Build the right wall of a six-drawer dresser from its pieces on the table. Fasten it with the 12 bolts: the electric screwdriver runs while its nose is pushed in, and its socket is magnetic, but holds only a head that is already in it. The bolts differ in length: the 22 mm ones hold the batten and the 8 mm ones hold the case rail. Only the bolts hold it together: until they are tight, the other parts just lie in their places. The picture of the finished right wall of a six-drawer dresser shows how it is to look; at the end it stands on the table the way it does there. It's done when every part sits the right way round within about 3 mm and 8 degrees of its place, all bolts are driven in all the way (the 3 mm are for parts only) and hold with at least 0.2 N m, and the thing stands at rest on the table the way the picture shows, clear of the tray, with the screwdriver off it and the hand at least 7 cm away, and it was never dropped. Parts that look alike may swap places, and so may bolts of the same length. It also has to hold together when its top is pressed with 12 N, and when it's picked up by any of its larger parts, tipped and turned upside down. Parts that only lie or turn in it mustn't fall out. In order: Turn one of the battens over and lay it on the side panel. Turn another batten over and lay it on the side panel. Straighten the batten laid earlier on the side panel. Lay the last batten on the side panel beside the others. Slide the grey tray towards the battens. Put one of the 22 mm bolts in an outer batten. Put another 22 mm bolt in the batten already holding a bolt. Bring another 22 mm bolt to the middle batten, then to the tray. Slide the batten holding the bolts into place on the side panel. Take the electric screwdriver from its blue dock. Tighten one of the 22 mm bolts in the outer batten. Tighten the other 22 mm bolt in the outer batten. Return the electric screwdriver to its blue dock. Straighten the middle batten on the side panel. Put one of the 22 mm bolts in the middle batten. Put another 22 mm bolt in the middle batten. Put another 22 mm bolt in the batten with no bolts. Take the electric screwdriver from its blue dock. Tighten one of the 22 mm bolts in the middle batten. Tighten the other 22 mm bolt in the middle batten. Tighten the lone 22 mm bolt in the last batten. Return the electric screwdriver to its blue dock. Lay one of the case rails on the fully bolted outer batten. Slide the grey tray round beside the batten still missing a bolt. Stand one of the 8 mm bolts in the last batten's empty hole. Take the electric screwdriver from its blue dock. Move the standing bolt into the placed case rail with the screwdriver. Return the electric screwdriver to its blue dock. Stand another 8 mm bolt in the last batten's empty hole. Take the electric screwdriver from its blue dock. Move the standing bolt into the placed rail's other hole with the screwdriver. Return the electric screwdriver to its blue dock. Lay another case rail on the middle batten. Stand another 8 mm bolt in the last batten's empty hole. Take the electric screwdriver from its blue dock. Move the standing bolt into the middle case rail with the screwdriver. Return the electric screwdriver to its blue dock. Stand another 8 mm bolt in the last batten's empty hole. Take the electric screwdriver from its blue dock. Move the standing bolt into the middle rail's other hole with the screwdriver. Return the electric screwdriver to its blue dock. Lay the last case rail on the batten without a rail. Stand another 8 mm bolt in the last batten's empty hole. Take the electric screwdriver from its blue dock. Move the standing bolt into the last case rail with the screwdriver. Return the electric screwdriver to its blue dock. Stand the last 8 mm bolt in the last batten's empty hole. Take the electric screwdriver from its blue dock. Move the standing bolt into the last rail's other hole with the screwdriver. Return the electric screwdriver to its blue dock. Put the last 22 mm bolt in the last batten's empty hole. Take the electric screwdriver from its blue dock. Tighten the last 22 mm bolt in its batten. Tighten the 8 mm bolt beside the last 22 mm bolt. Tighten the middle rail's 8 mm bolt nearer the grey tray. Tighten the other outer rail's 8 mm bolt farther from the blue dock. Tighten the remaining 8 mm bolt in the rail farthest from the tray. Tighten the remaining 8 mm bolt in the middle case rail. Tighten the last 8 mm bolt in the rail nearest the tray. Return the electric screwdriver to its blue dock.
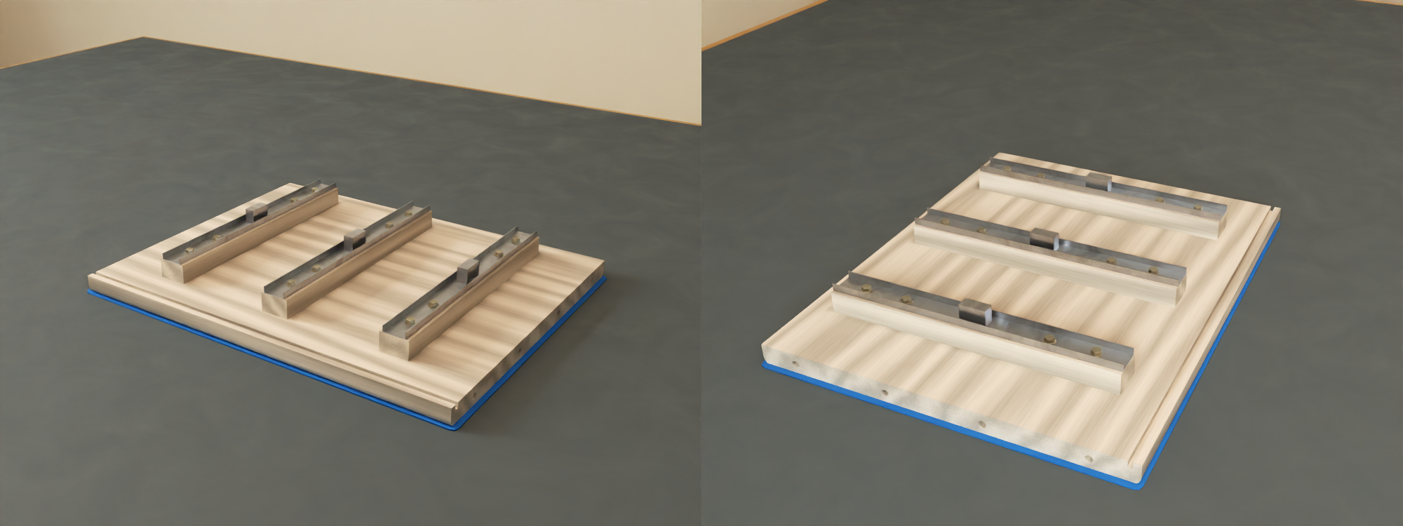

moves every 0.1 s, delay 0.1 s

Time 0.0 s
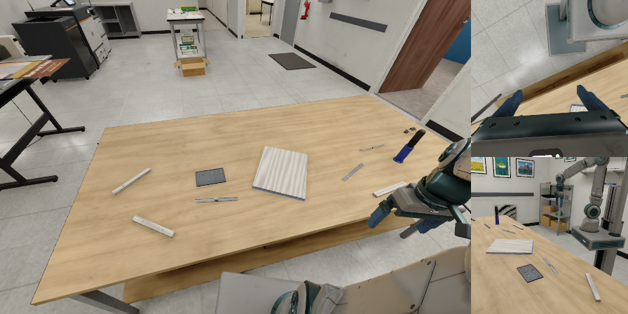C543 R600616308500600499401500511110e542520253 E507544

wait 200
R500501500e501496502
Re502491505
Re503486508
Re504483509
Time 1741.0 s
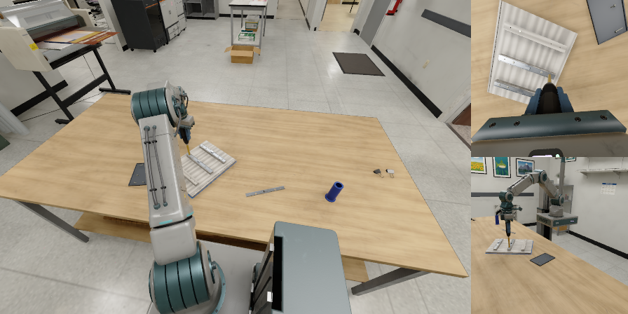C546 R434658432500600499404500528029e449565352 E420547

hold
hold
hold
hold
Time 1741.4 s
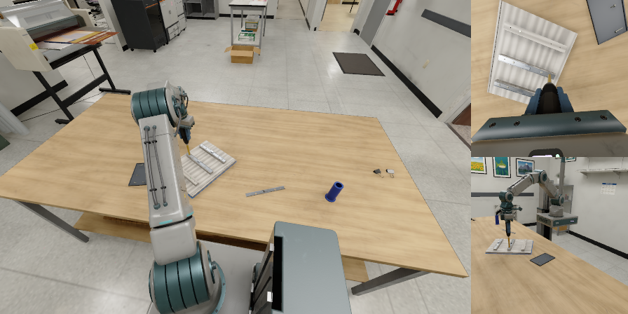C546 R434658432500600499404500528029e449565352 E420547

hold
hold
hold
hold
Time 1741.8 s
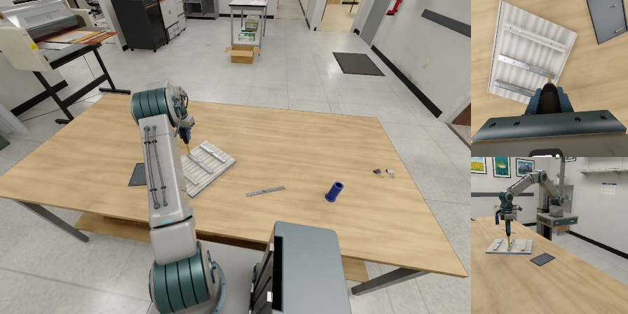C546 R434658432500600499404500528029e449565352 E420547

R500502500
R500500500
R500499500
R501499500
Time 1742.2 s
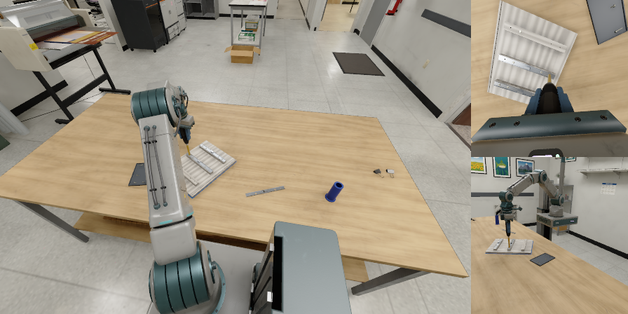C546 R434657432500600499404500528029e449565352 E420547

hold
hold
hold
hold
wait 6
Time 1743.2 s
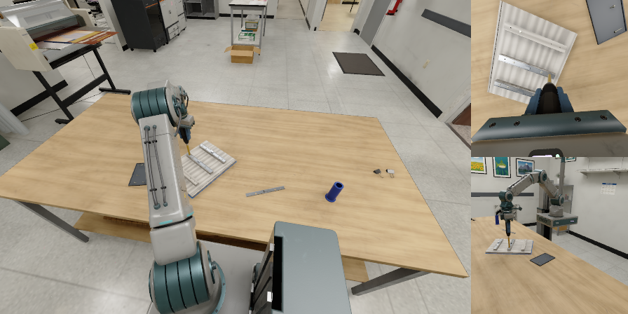C546 R435657432499600499404500528029e450565352 E420547

hold
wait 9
R500498500
R500497500
R500494500
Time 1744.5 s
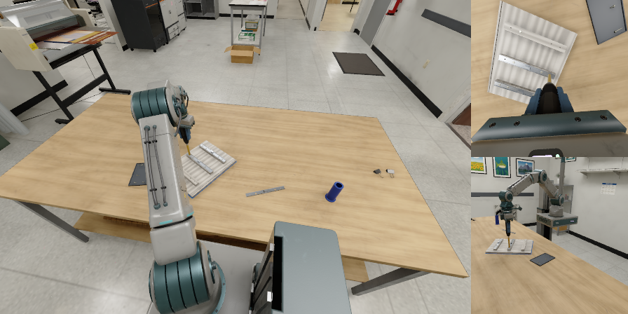C546 R435657432500600499404500528029e449565352 E420547

R501490501
R501487503
R501488505
R501490506
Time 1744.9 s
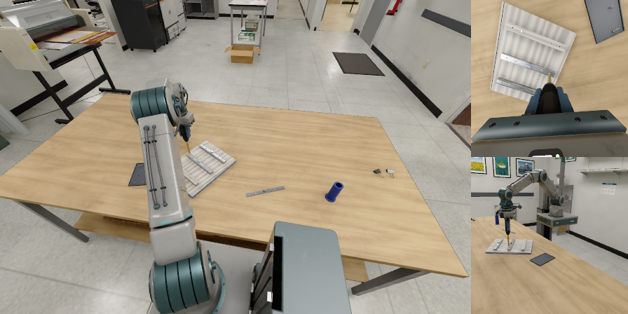C546 R435654433500600499404500528029e450564351 E420547

R501492505
R501495503
hold
hold
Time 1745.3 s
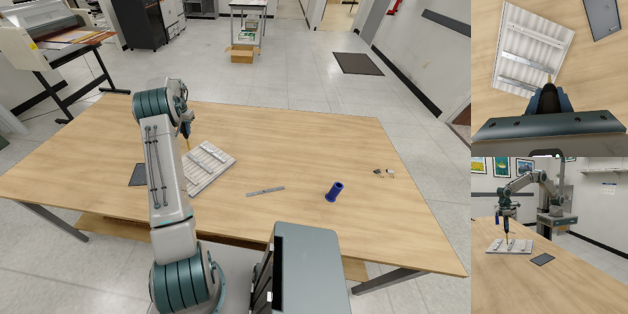C546 R435651434500600499404500528029e450565352 E420547

hold
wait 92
R505499498
R511498495
R522496491
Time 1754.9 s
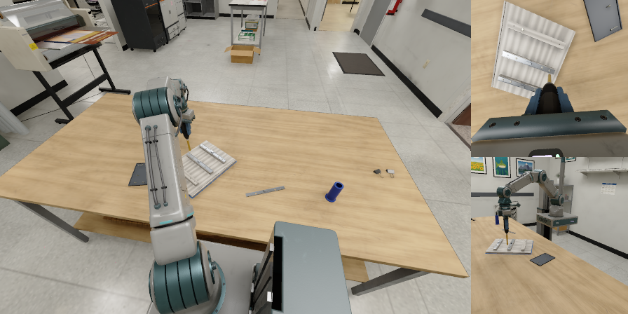C546 R437651434500600499404500528029e451564351 E420547

R533494487
R543493483
R549492481
R551492481
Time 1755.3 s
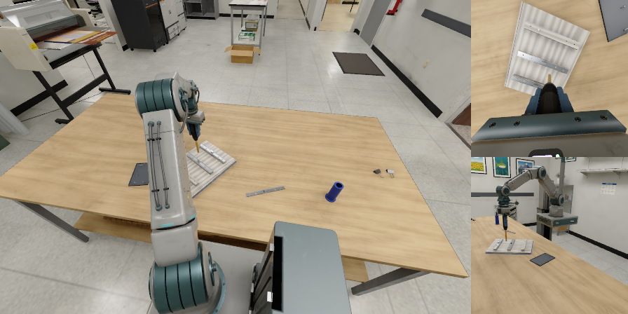C546 R453649428500600499404500528029e458555347 E420547

R551492482
R552493481
R552493480
R551493480
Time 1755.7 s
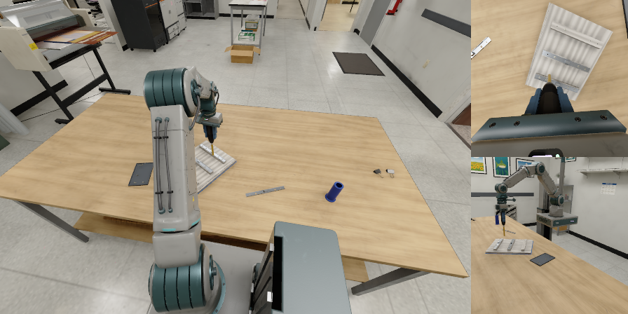C546 R474647420500600499404500528029e468548342 E420547

R550493480
R551493480
R552493480
R553493480e525492488
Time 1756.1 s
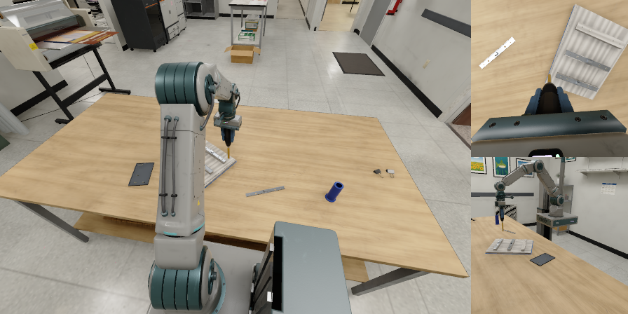C546 R495644412500600499404500528029e477544337 E420547

R552494480
R552494481
R551494481
R551494481
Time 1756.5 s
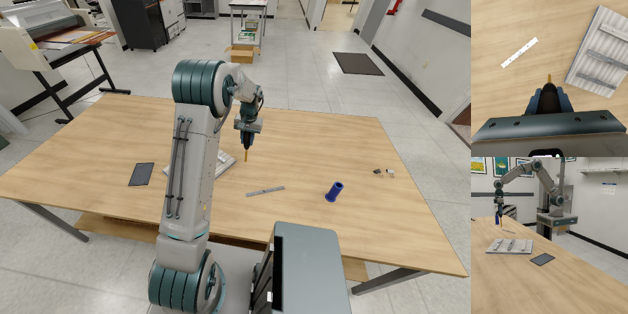C546 R513642406499600499404500528029e484542334 E420547

R552493480
R552492480
R552492480
R552493480
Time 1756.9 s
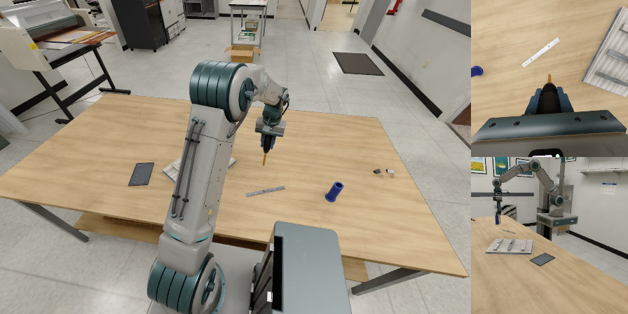C546 R537640397499600499404500528029e495542330 E420547

R552494480500500499500
R551493481
R550492481
R551491481e528508493
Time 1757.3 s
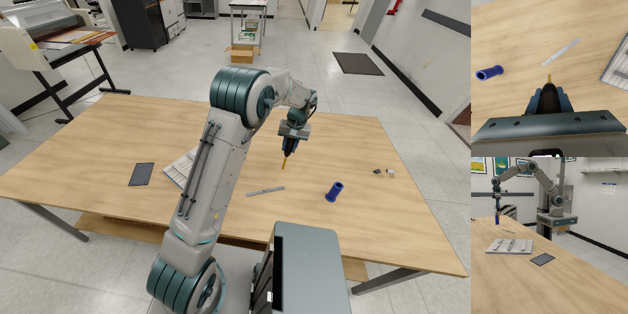C546 R555637390500600499404500528029e502543329 E420547

R551493481
R550493482
R548494482
R548494482
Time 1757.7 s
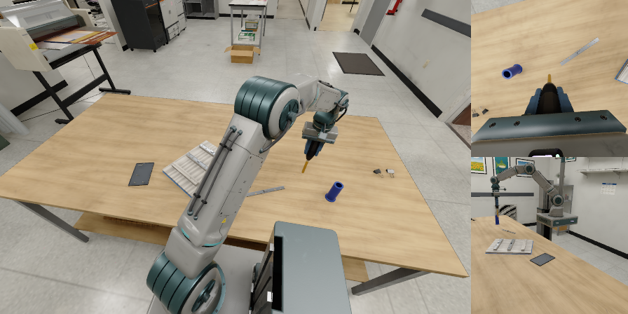C546 R578634382500600499404500528029e516549327 E420547

R549495481
R549495483
R547496485
R541498486
